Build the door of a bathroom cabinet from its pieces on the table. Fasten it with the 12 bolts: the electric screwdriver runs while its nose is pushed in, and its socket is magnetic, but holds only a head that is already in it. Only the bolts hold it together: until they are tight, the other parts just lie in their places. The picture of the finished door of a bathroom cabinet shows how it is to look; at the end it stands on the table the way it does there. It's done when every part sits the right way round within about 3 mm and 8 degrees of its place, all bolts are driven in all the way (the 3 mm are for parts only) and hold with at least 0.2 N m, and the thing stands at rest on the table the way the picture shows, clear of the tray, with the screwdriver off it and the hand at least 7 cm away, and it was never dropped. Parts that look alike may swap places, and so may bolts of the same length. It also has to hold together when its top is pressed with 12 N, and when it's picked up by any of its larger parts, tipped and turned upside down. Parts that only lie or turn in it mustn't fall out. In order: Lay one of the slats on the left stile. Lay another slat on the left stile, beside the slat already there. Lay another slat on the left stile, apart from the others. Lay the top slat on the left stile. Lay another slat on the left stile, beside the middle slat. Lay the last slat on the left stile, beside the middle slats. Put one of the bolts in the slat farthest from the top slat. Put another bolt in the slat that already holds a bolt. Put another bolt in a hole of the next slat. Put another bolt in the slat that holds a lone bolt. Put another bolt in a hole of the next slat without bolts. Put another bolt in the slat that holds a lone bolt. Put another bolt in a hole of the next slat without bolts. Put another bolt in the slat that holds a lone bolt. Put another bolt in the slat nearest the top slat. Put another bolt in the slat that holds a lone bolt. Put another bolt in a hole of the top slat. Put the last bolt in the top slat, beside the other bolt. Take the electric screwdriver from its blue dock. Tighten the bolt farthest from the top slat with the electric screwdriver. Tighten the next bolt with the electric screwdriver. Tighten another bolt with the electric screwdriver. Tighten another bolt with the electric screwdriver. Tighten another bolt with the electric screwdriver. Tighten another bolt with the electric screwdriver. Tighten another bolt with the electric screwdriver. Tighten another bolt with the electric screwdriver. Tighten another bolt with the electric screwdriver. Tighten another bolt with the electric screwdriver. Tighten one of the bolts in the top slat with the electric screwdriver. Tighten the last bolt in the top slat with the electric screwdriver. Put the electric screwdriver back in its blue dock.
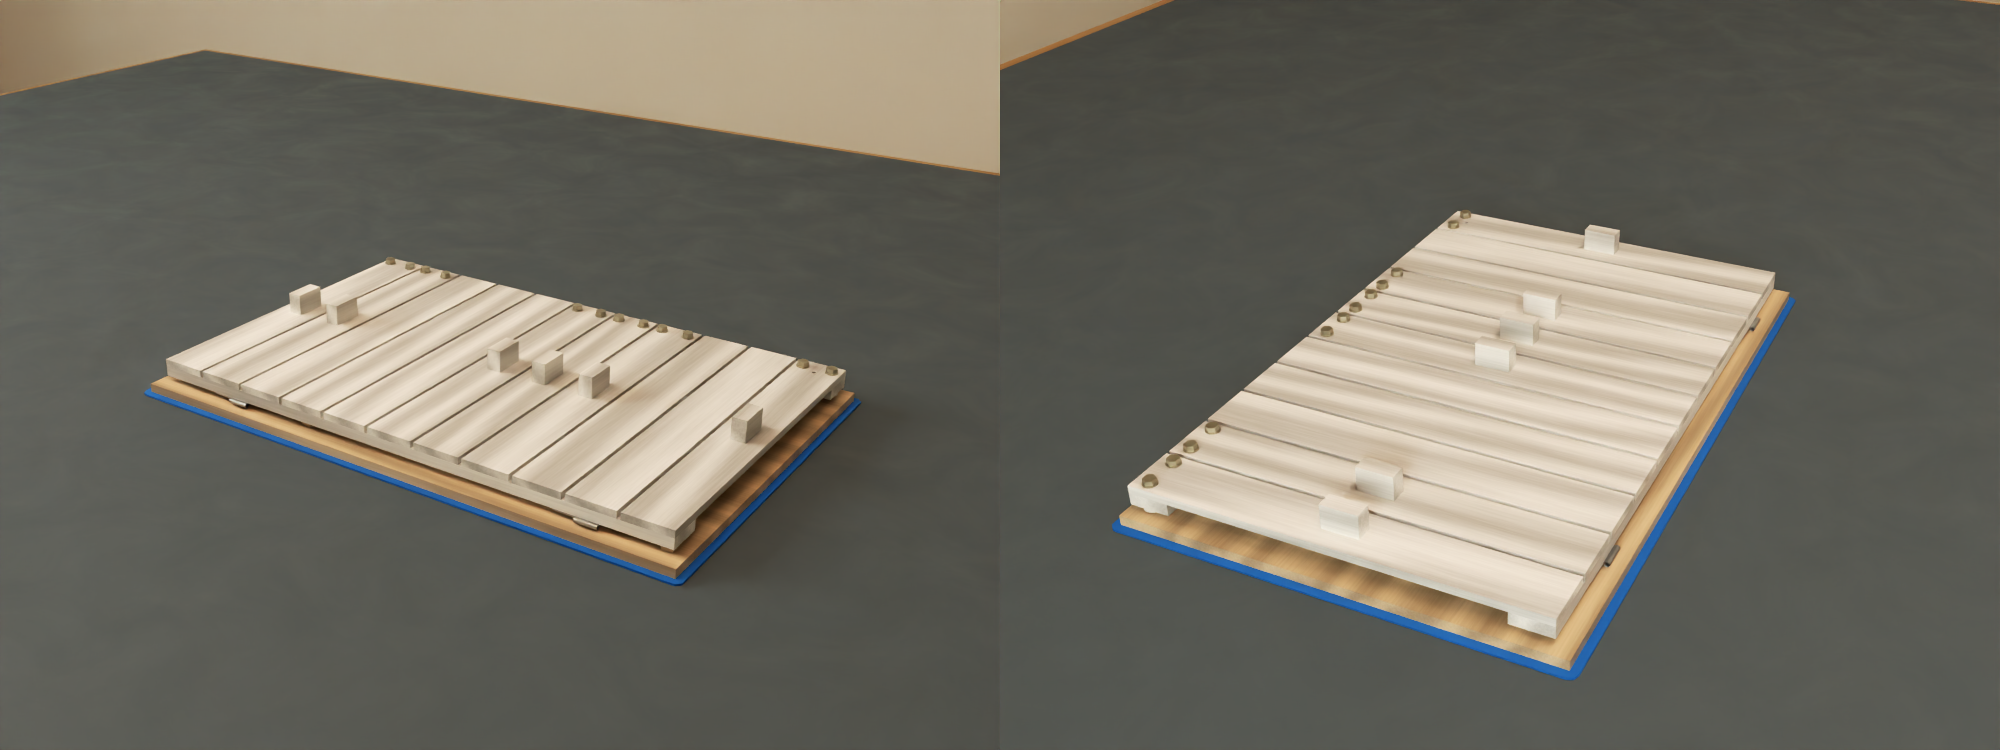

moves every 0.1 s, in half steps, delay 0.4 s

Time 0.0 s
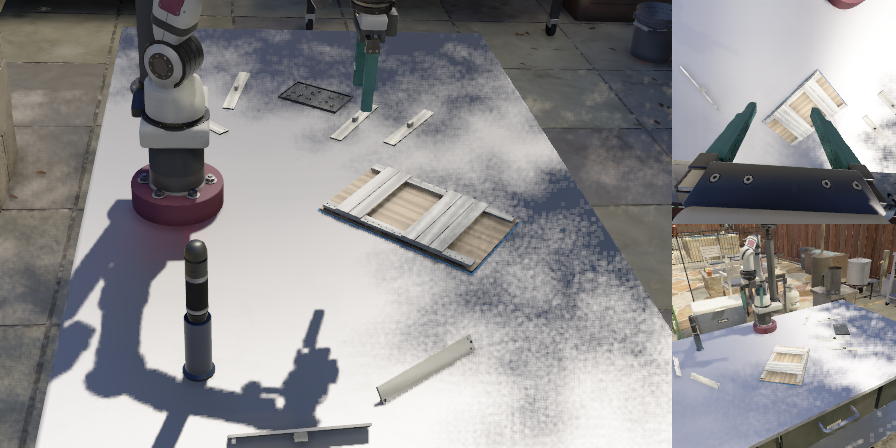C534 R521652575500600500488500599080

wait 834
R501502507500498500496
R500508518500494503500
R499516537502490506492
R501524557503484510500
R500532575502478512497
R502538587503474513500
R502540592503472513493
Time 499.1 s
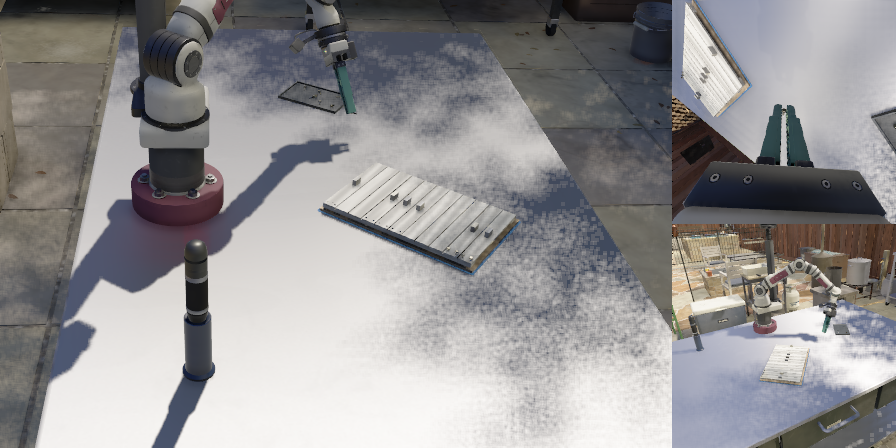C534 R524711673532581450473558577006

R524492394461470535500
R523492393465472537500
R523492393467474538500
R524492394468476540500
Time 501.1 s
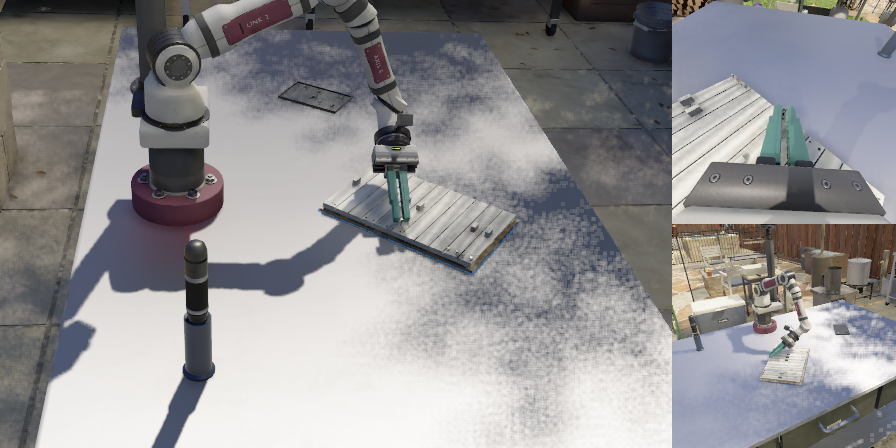C534 R545717585510547413401499488006

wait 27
R500502500
R500504500
R500506500
R500506500
R500506500
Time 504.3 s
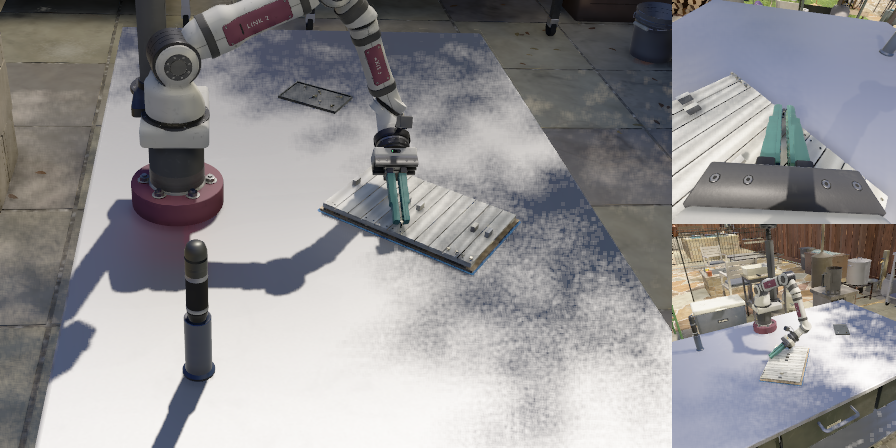C534 R545717585510548413401499488006

R500506500
hold
R500502500
R500502500
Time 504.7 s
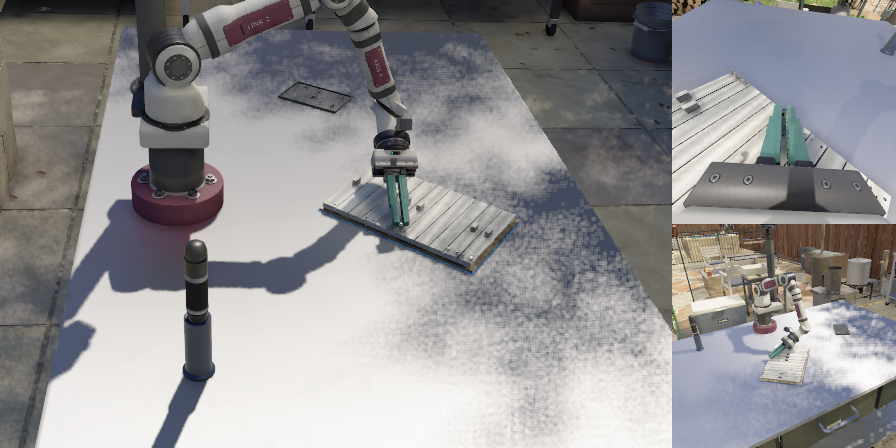C534 R545718585510548413401499488006

hold
hold
hold
hold
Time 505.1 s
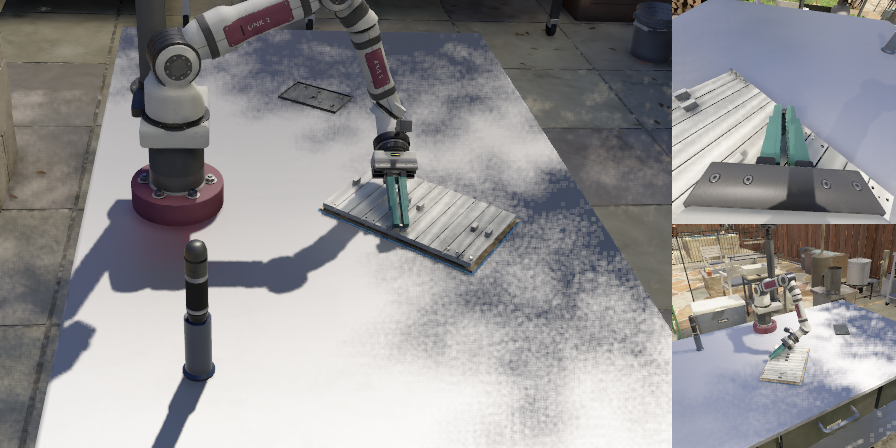C534 R545719585510548413401499488006

hold
hold
hold
R500502500
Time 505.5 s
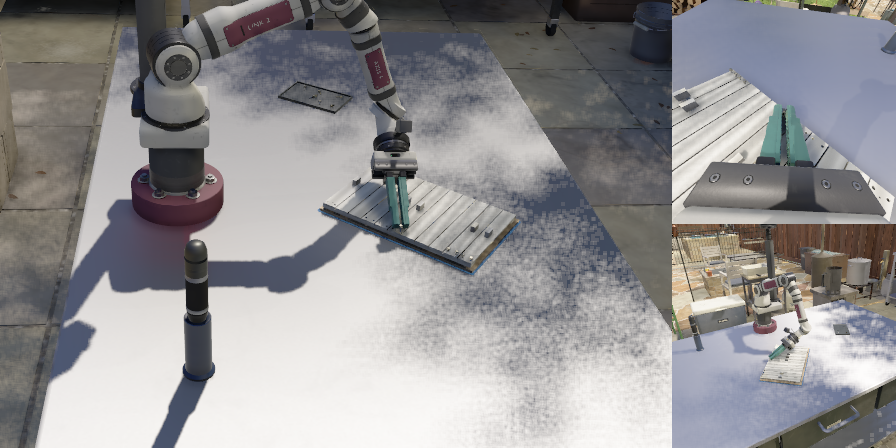C534 R545719585510548413401499488006

R500504500
hold
R500502500
R500502500
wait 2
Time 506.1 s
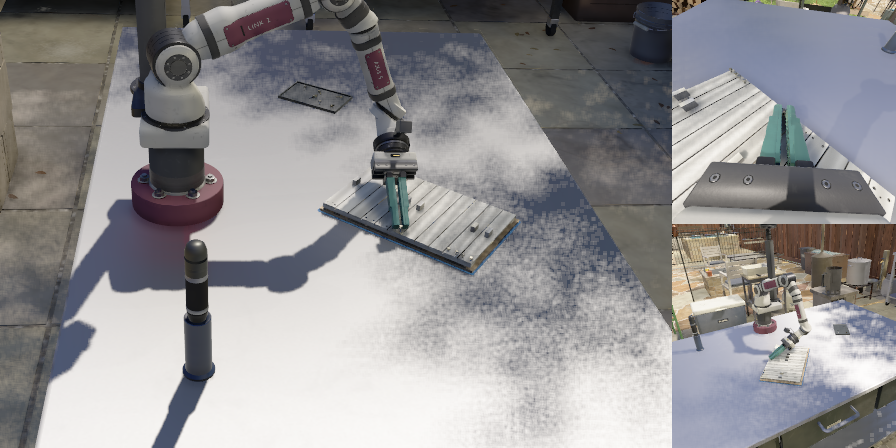C534 R545719585510548413401499488006

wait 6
R500500500500500500514
R500500500500500500505
hold
hold
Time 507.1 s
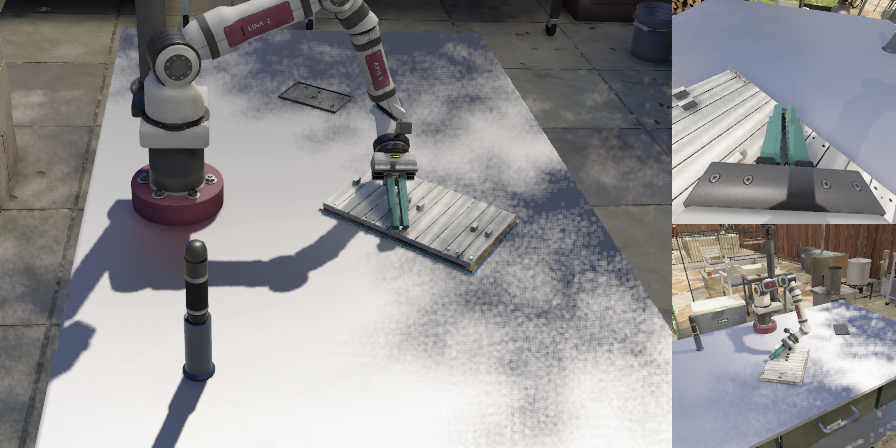C534 R545720585510548413401499488006

hold
hold
hold
hold
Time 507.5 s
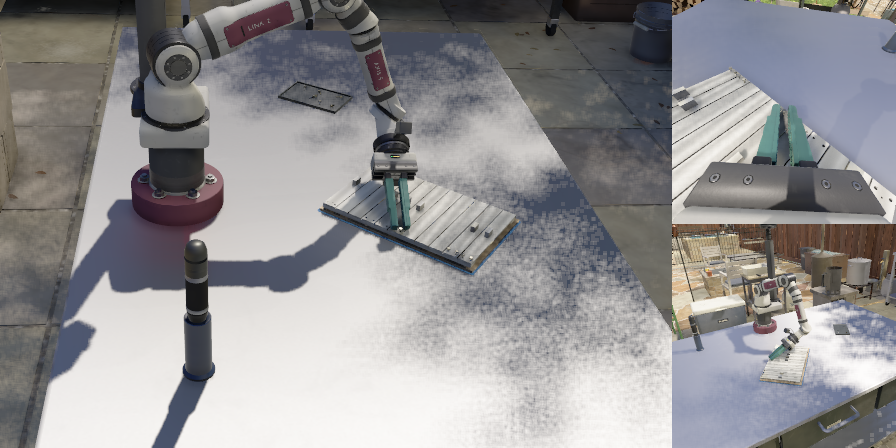C534 R545720585510548413401499488011

hold
hold
hold
hold
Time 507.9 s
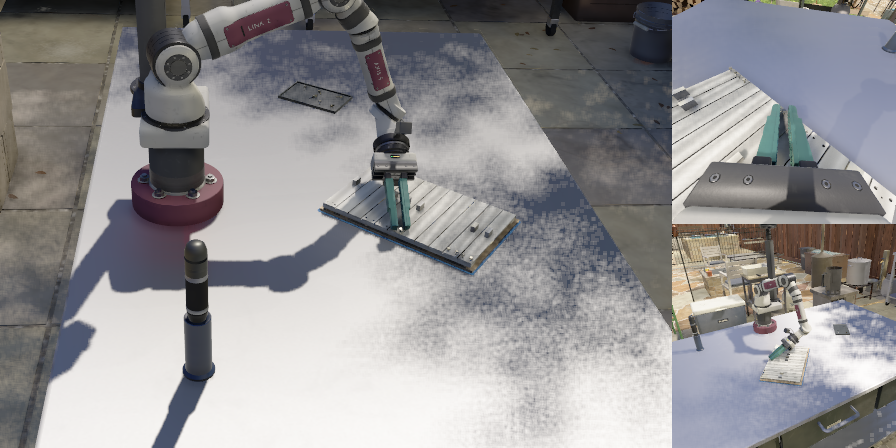C534 R545720585510548413401499488011

hold
hold
hold
hold
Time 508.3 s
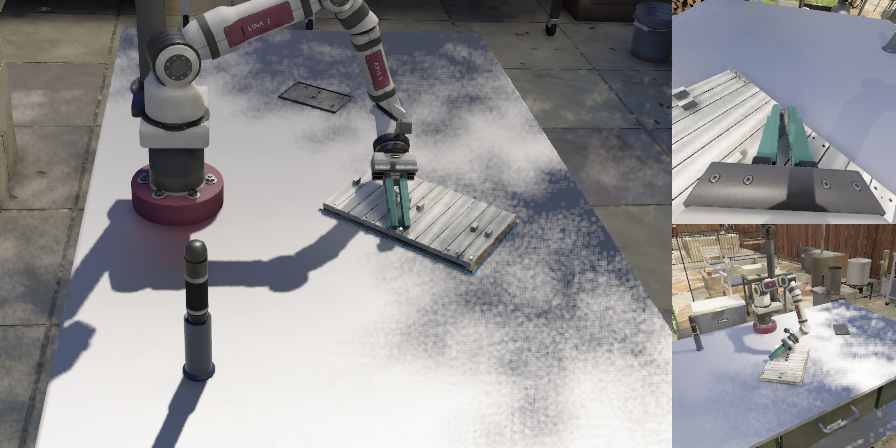C534 R545720585510548413401499488011

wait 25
R500498500
R499486506
R497472513
R496452524502502496500
R492444538504506486500
R487462560507516468500
R483484579510526453500
R478498589512530446500
